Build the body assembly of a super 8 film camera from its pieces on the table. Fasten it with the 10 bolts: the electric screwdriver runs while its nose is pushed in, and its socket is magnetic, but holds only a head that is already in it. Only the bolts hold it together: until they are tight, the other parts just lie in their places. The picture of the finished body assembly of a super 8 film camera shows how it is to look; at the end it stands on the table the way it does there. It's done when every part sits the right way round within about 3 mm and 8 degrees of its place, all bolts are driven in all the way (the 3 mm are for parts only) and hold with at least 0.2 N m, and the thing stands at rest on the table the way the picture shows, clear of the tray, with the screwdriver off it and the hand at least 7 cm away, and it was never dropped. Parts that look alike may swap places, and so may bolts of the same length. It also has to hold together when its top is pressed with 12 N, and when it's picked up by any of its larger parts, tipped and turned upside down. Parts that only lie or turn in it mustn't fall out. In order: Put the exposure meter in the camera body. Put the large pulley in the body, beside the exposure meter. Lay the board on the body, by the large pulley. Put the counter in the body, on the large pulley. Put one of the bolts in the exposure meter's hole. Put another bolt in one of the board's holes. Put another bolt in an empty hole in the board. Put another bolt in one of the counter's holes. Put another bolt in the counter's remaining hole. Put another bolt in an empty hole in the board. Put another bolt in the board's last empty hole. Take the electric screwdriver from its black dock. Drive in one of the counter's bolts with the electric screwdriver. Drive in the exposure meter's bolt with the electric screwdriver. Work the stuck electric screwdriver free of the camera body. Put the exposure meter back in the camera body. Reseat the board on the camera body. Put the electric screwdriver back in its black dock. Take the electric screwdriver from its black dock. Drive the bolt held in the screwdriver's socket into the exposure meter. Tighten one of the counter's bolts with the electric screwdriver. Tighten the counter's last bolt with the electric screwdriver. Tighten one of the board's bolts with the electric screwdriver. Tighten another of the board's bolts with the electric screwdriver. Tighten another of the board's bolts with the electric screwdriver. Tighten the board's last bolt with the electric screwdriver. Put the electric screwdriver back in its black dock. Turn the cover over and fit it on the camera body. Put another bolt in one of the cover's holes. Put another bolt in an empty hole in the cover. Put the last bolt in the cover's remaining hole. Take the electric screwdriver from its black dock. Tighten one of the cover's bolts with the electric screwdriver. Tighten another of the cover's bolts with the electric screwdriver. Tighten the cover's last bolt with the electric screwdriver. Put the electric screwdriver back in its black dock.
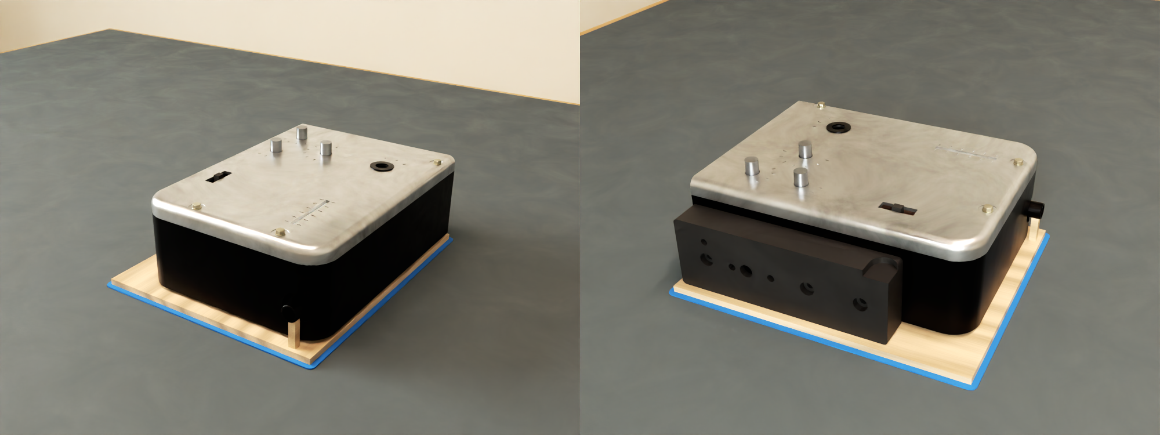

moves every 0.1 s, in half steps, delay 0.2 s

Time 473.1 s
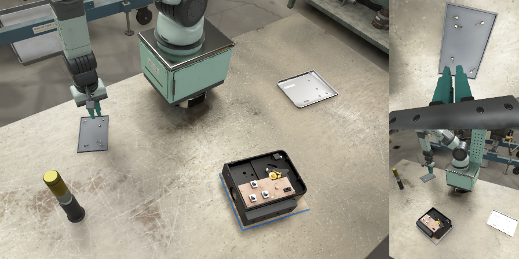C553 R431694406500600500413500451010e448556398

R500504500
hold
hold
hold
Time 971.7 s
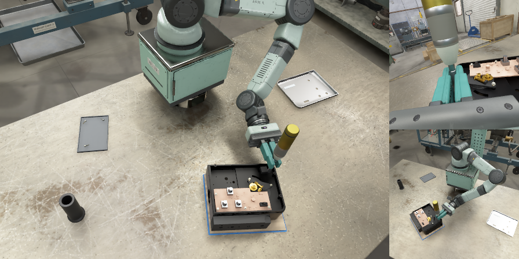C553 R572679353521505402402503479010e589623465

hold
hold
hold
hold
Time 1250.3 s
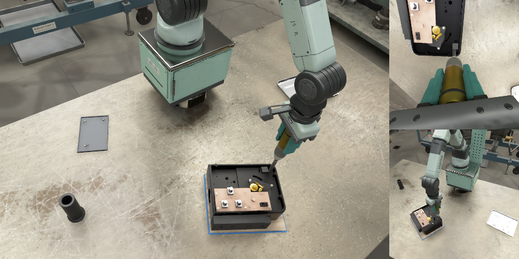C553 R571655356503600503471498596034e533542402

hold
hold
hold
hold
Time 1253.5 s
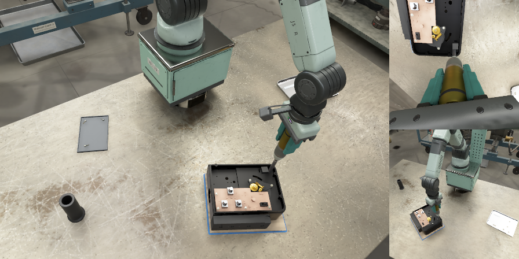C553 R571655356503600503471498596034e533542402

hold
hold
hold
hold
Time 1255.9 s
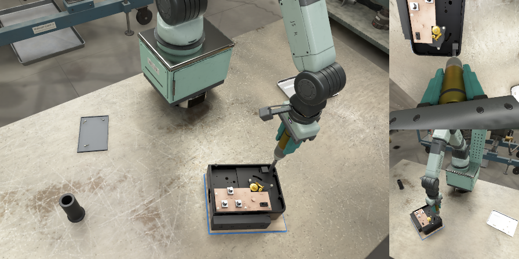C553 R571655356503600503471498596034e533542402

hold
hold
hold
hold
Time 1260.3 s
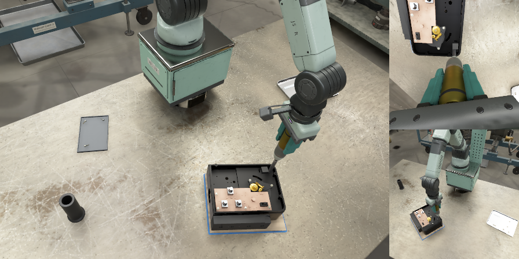C553 R571655356503600503471498596034e533542402

hold
hold
hold
hold
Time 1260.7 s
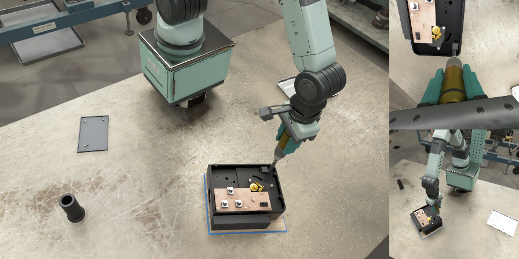C553 R571655356503600503471498596034e533542402

hold
hold
hold
hold
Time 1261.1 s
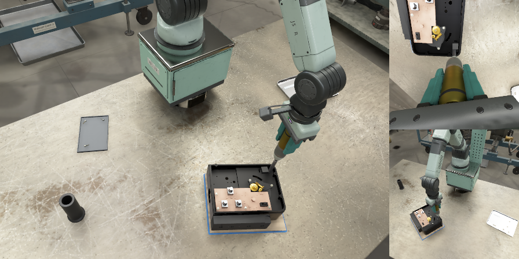C553 R571655356503600503471498596034e533542402

hold
hold
hold
hold
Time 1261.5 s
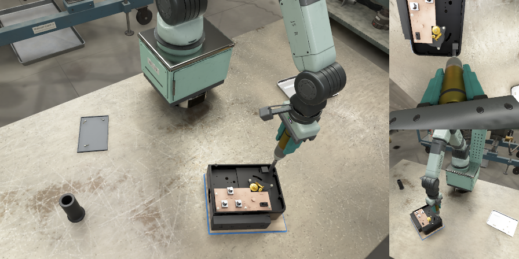C553 R571655356503600503471498596034e533542402

hold
hold
hold
hold
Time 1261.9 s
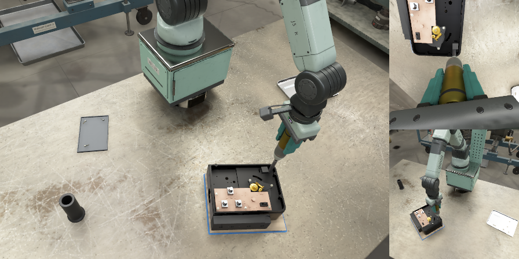C553 R571655356503600503471498596034e533542402

hold
hold
hold
hold
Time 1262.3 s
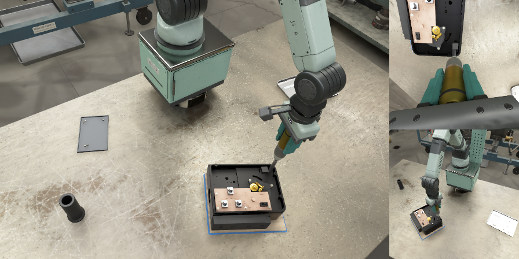C553 R571655356503600503471498596034e533542402

hold
hold
hold
hold
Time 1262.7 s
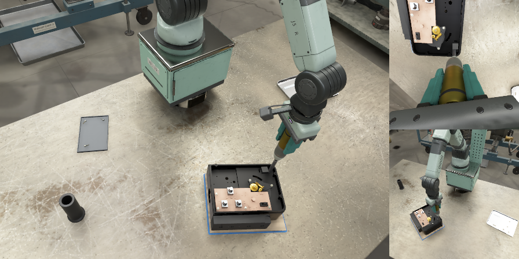C553 R571655356503600503471498596034e533542402

hold
hold
hold
hold
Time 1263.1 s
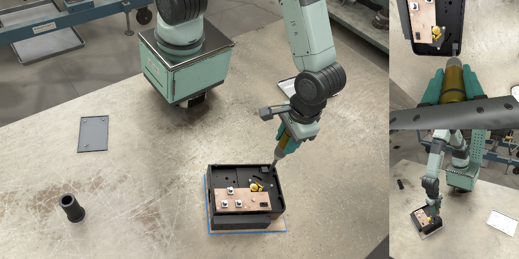C553 R571655356503600503471498596034e533542402

hold
hold
hold
hold
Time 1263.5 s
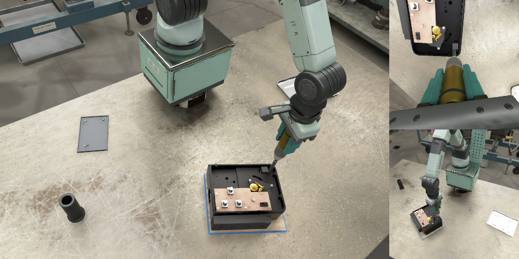C553 R571655356503600503471498596034e533542402

hold
hold
hold
hold
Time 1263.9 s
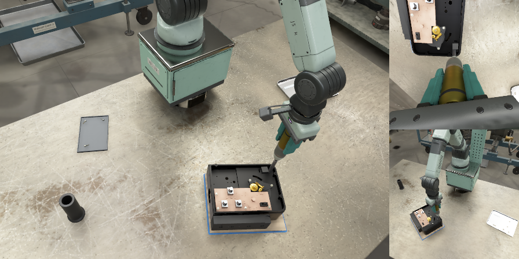C553 R571655356503600503471498596034e533542402

hold
hold
hold
hold
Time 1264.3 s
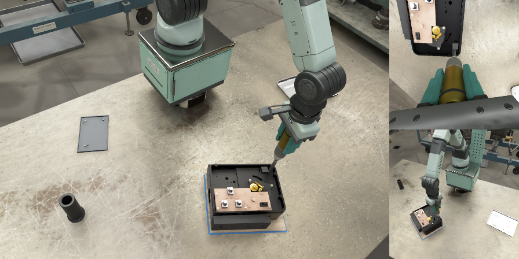C553 R571655356503600503471498596034e533542402

hold
hold
hold
hold
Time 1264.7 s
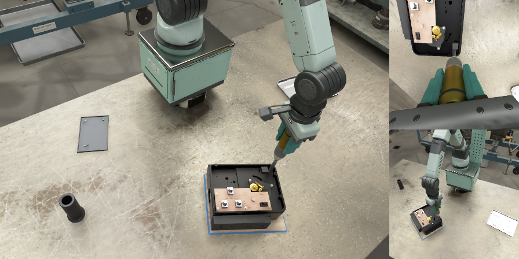C553 R571655356503600503471498596034e533542402

hold
hold
hold
hold
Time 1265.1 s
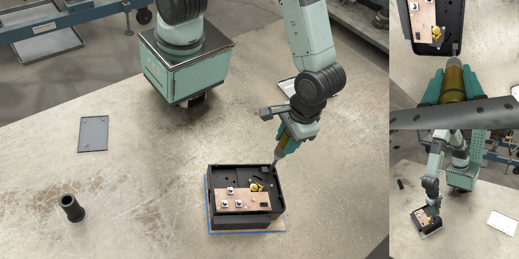C553 R571655356503600503471498596034e533542402

hold
hold
hold
hold
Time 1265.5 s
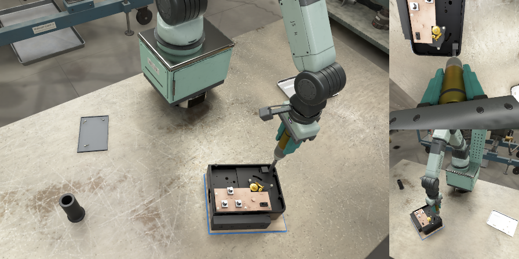C553 R571655356503600503471498596034e533542402

hold
hold
hold
hold
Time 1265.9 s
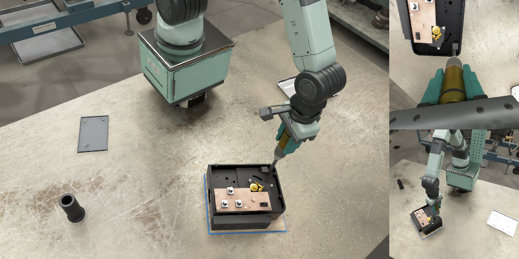C553 R571655356503600503471498596034e533542402

hold
hold
hold
hold
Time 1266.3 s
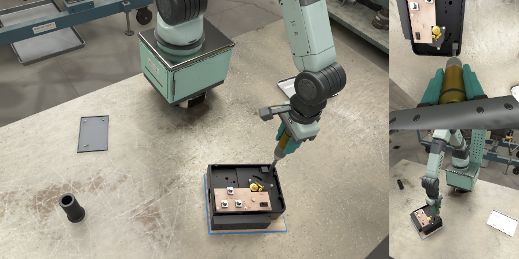C553 R571655356503600503471498596034e533542402

hold
hold
hold
hold
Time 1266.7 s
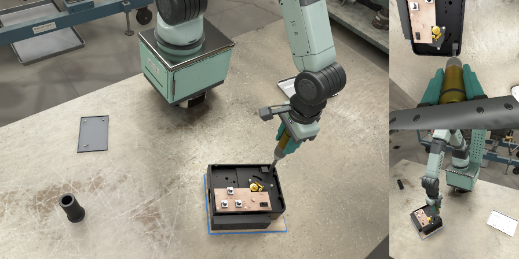C553 R571655356503600503471498596034e533542402

hold
hold
hold
hold
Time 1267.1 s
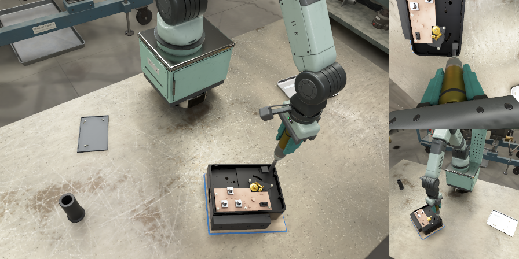C553 R571655356503600503471498596034e533542402

hold
hold
hold
hold
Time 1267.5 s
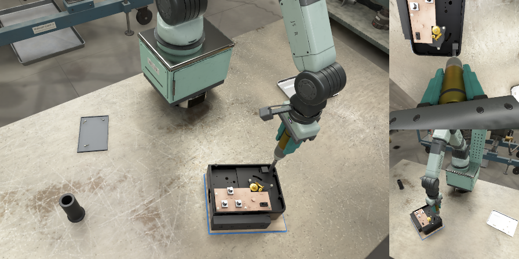C553 R571655356503600503471498596034e533542402

hold
hold
hold
hold
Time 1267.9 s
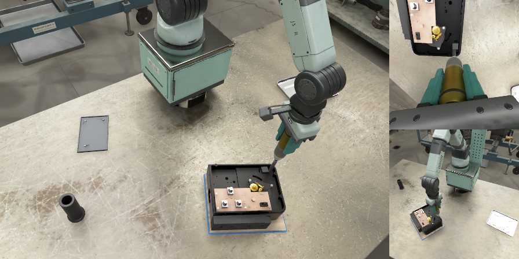C553 R571655356503600503471498596034e533542402

hold
hold
hold
hold
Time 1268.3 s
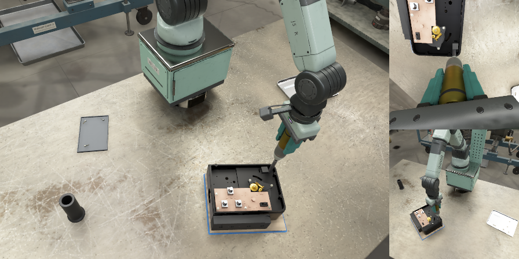C553 R571655356503600503471498596034e533542402

hold
hold
hold
hold
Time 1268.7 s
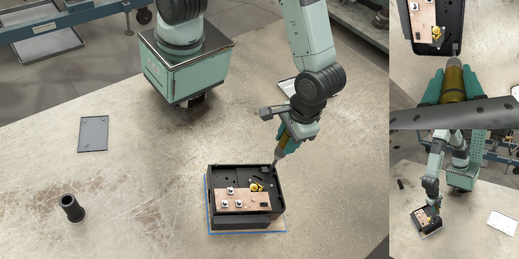C553 R571655356503600503471498596034e533542402

hold
hold
hold
hold
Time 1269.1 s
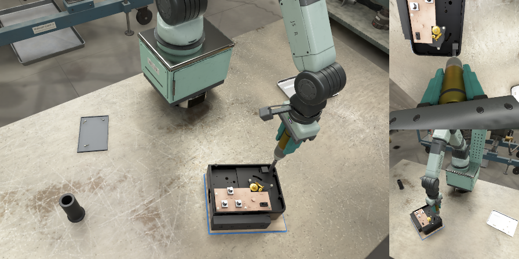C553 R571655356503600503471498596034e533542402

hold
hold
hold
hold
